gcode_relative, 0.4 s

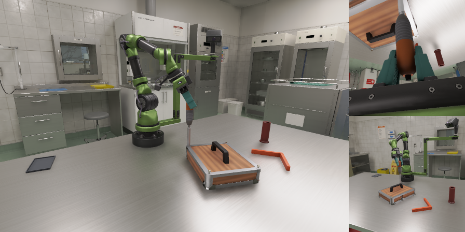R 269 55 240, 30 42 -86, -82 58 -1, 30. Camera 826 -476 386, -76 60 -25, 62 79 1

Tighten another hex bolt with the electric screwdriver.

G91 G1 X-0.1 Y0.2 Z4.7 A0.0 B0.0 C0.0 S19.9
